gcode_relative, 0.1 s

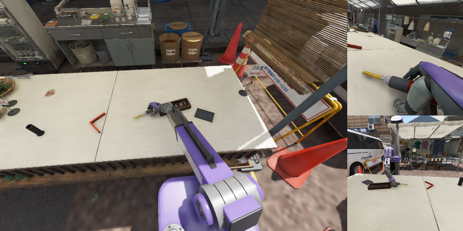R 714 293 783, 1 49 -87, 90 37 22, 54, tips 15 13 122, 21 82 123, 4 82 123, -12 82 119, -28 84 106. Base. Head -5 54. Camera 29 165 1653, 58 -5 -81, -9 -100 0

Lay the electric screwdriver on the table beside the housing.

G91 G1 X-2.0 Y-0.4 Z6.3 A0.0 B0.0 C0.0 S55.7
